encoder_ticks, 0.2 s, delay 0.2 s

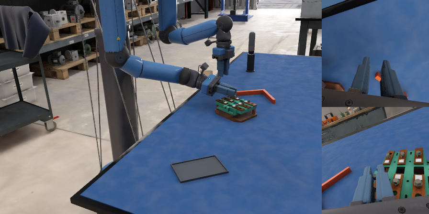R joints -52 -9 80 -90 -50 -66, 466 1 76, 98 1 -20, -2 -99 -16, 10. L joints -9 -10 118 1 -108 -17, 365 168 97, 0 -1 -100, 44 90 -1, 22. Torso joints 716. Base. Camera 852 -1228 559, -47 79 -39, 87 49 -6
1458,1949,2960,1023,1481,1295,10,1944,1938,3390,2054,817,1860,22,716,0,0,2048

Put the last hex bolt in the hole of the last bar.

1457,1952,2952,1019,1479,1302,0,1944,1938,3390,2054,817,1860,22,716,0,0,2048
